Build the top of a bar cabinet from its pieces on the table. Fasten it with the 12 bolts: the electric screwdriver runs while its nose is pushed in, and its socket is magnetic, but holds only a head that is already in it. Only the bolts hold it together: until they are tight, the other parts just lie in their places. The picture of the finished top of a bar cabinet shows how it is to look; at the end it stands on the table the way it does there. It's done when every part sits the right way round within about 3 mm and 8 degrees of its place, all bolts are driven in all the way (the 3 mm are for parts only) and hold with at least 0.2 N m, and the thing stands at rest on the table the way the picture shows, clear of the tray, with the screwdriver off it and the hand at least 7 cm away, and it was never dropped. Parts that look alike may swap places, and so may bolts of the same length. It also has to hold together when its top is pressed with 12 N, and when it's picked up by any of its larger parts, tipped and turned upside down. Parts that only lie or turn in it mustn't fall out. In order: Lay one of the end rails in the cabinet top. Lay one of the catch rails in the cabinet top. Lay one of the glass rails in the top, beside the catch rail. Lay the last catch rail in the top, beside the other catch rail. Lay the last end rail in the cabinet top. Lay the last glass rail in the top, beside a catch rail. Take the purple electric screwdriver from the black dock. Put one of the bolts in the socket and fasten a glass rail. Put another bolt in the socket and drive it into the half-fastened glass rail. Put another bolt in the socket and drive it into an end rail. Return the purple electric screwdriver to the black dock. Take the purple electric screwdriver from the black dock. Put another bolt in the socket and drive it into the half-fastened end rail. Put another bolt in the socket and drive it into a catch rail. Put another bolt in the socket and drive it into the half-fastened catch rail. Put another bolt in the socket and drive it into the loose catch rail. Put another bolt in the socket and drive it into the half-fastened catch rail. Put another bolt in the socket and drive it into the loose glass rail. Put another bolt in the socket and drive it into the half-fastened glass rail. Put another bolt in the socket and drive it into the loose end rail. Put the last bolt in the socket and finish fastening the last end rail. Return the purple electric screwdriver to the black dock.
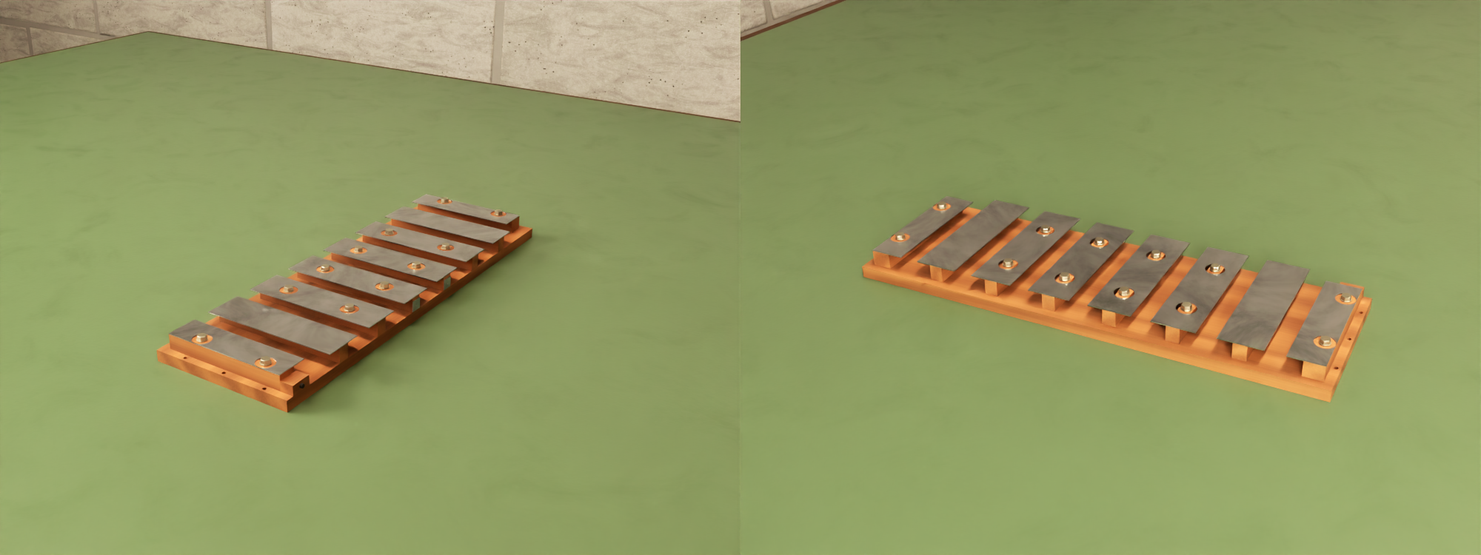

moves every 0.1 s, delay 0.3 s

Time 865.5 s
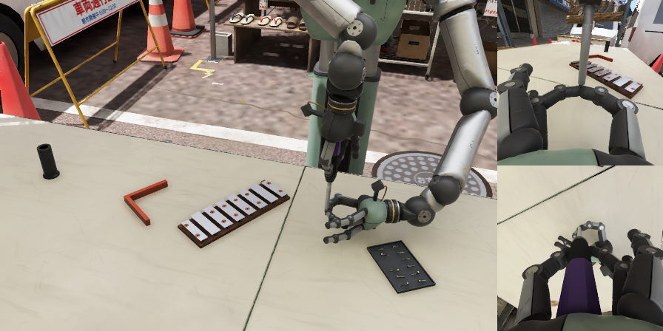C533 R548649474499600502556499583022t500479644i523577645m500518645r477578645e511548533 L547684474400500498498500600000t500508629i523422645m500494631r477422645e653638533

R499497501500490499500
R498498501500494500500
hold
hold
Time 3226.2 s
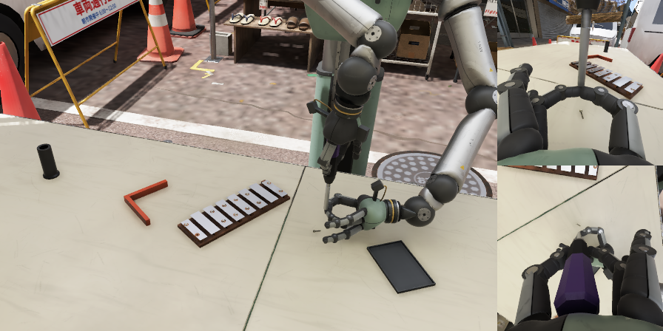C533 R547649474491599512562497578021t500479644i523587642m500517645r477578645e524554531 L547683474400500498498500600000t500507628i523422645m500495630r477422645e656635531

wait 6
R499496503
R499495503e503497500
hold
hold
hold
hold
hold
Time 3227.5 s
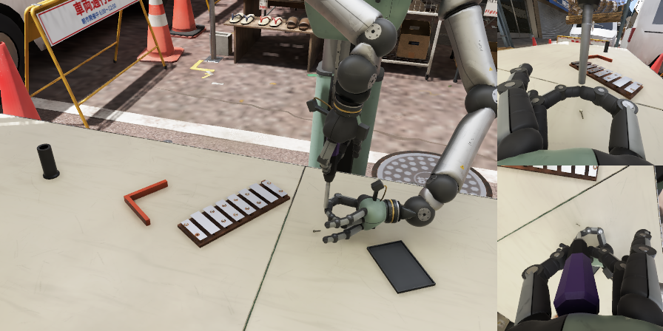C533 R547648474491599512562497578021t500479644i523587642m500517645r477578645e524553531 L547683474400500499499500600000t500507628i523422645m500495630r477422645e655634531

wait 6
R499496502
R499495502
R499494502
R499494502
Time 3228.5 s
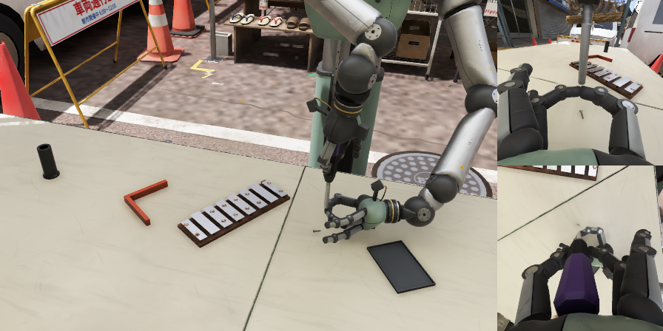C533 R547648474491599512562497578021t500479644i523587642m500517645r477578645e524553531 L547683474400500498498500600000t500507628i523422645m500495630r477422645e655634531

R500495502
R500496502
hold
hold
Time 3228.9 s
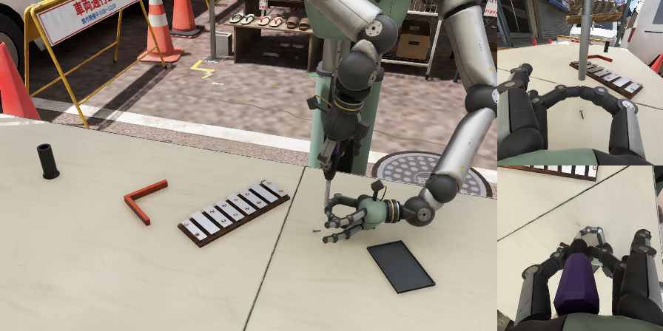C533 R547646474491599512562497578021t500479644i523587642m500517645r477578645e524552531 L547683474400500498498500600000t500507628i523422645m500495630r477422645e655634531

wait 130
R496498505 L500499501500500497500t500498498i500497499m500504497r500497499
R491498508499501500500 L501499501501500492500t500501500i500488494m500500499r500487493
R483498512499502499500 L500498502502500483500t500504500i500481488m500495500r500482489
R477498517498502499500 L499497503502499474500t500505501i500482488m500494501r500484489
